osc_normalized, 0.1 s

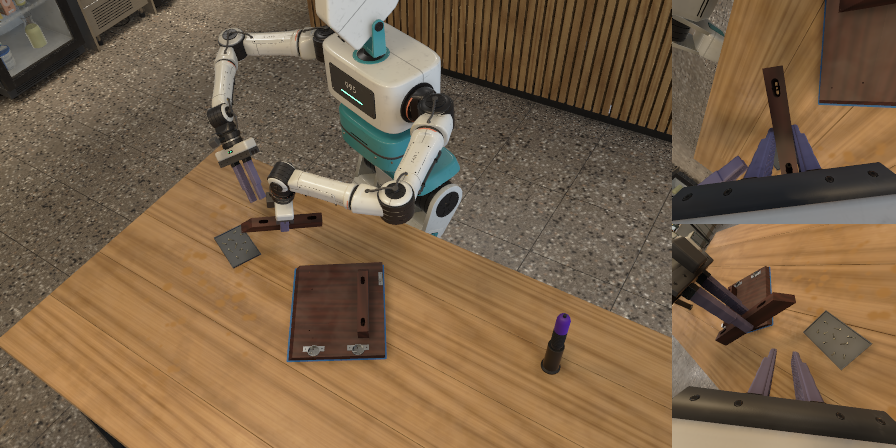R 470 -83 151, 7 63 -77, 53 -68 -50, 28. L 464 56 147, -5 -31 -95, 50 81 -29, 29. Base. Camera 974 1223 1479, -34 -59 -74, -80 59 -10

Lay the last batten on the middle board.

[0.075, 0.017, -0.052, -0.107, -0.071, 0.134, 0.75, 0.029, 0.091, -0.028, 0.030, -0.057, -0.186, 0.99, 0.000, 0.000, 0.000]
